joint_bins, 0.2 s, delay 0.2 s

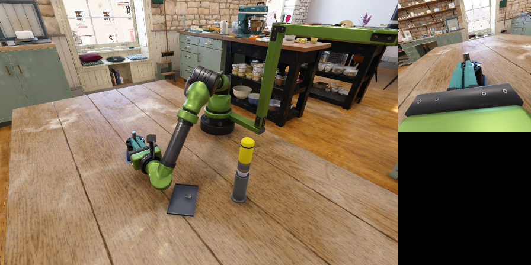R joints -39 66 -16 82 -95 122 -76, 414 8 79, -6 -100 1, -100 6 0, 8. Camera 601 621 494, -53 -67 -52, -79 61 1

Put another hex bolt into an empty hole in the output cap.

128 128 128 128 128 128 128 62
